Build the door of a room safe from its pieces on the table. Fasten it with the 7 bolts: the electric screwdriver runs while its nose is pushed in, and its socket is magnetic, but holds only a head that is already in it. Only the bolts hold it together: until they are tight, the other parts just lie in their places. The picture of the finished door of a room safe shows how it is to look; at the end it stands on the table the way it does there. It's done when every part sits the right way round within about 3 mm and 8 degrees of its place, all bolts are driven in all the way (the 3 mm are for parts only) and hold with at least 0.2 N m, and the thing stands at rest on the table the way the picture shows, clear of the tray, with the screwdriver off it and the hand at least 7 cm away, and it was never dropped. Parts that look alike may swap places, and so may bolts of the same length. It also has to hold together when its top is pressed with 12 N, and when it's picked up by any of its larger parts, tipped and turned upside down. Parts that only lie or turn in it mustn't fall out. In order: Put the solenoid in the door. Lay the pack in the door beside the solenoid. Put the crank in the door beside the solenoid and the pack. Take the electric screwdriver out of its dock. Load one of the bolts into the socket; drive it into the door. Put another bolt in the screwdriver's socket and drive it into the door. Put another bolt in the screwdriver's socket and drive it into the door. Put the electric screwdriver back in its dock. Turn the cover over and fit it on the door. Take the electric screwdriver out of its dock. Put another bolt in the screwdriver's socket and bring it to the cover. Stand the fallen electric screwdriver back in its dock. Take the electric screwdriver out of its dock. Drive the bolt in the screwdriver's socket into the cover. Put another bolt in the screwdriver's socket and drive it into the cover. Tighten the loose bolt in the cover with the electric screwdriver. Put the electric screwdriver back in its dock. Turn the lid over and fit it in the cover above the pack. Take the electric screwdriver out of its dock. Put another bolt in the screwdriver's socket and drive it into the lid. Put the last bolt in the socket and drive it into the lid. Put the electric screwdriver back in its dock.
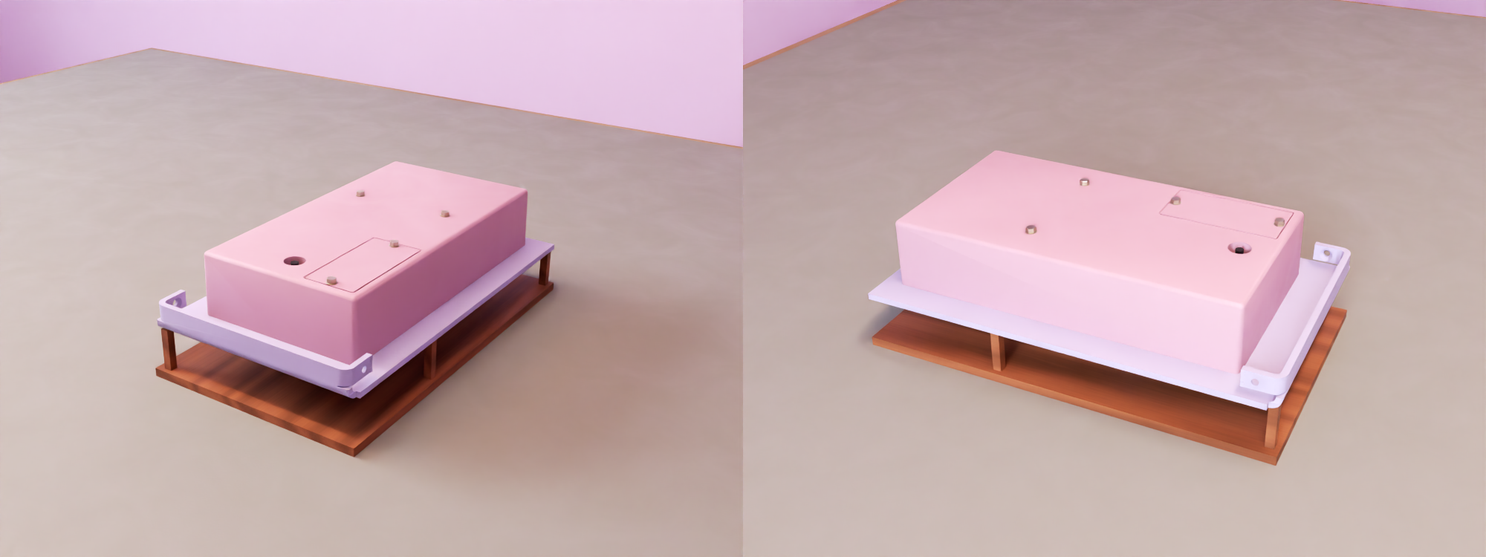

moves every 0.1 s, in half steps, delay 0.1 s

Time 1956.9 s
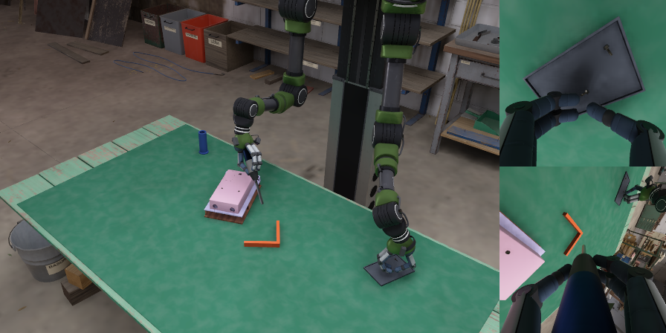C533 R499753631527564428561430461026t500479644i512522646m488521646e547722731 L618800541489599495598510485009t500514629i512487631m488488631e623717628

L503464492
L503476496
hold
hold
hold
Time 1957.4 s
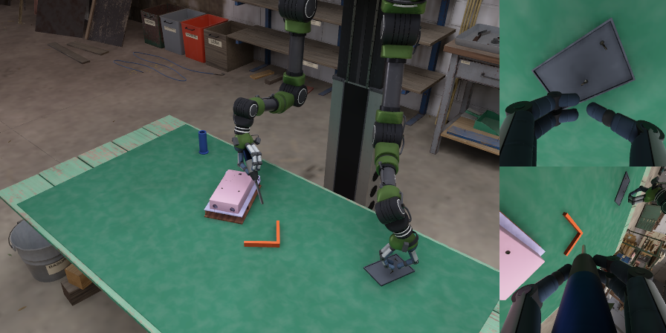C533 R499753631527564428561430461026t500479644i512522646m488521646e547722731 L618795540489599495598510485009t500514629i512487631m488488631e623717628

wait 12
L500498502500498500500
L500500502500494500500
L502500502500490500500
L502500502500484500500
L503498505500482500500
L503498505500480500500
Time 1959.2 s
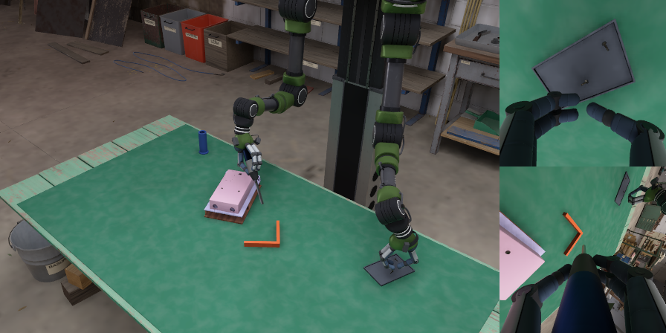C533 R499753631527564428561431461026t500479644i512522646m488521646e547722731 L618796540489599494599510493009t500514629i512487631m488488631e623717627

L503498505500478500500
L504498503500478500500
L504498503500476500500
L504498503500478500500
L504498503500478500500
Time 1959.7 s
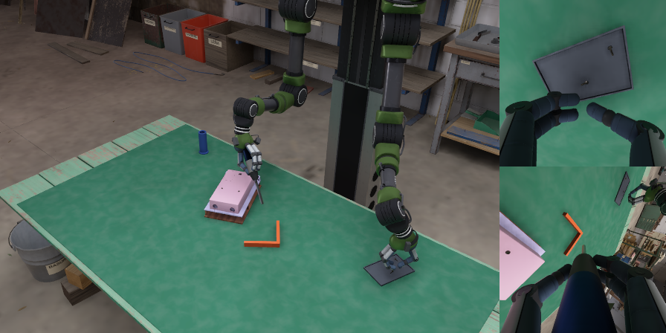C533 R499753631527564428561430461026t500479644i512522646m488521646e547722731 L619796540490599493599510507009t500514629i512487631m488488631e623716626

L502496502500482500500
L502496502502484500500
L502498502502488500500
L502498502500492500500
hold
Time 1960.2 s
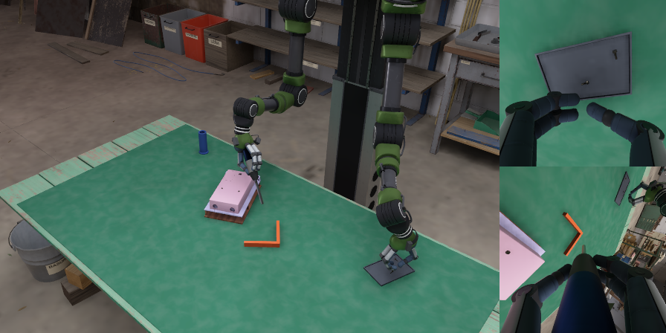C533 R499753631527564428561431461026t500479644i512522646m488521646e547722731 L619795540491599492598510517009t500514629i512487631m488488631e622715624

hold
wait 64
L499504504500504500500
L495512507500512500500
L492520511500522500500
L490528512500530500500
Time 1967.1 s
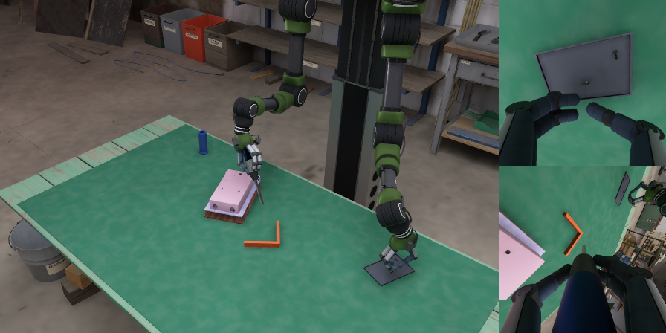C533 R499753631527564428561431461026t500479644i512522646m488521646e547722731 L619797541491599492598510514009t500514629i512487631m488488631e622716625

L492532513500534500500
L494532509500534500500
L497530508500528500500
L499528506500522502500
L499524504500514502500
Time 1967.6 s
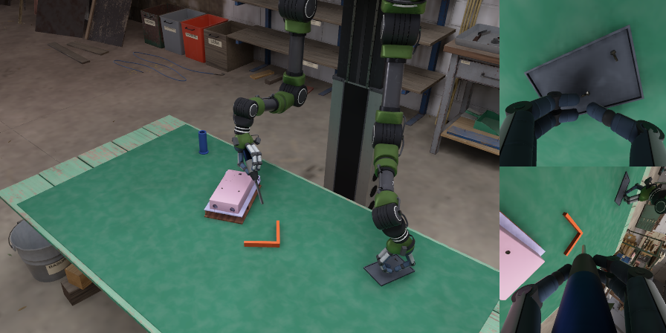C533 R499753631527564428561430461026t500479644i512522646m488521646e547722731 L617803542490599495599510494009t500514629i512487631m488488631e622716626

L501520504
L500512502
hold
hold
L500504502
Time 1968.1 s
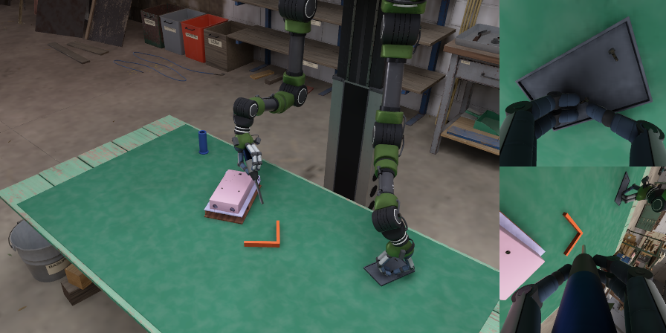C533 R499753631527564428561430461026t500479644i512522646m488521646e547722731 L617806543489599495599511489008t500513628i512487631m488488631e622716626

hold
Lt500502502
hold
Lt500502503
Lt500503503
hold
Lt500503503
L500504502500500500500
hold
Lt500504504
hold
L500506502
hold
hold
Lt500505503
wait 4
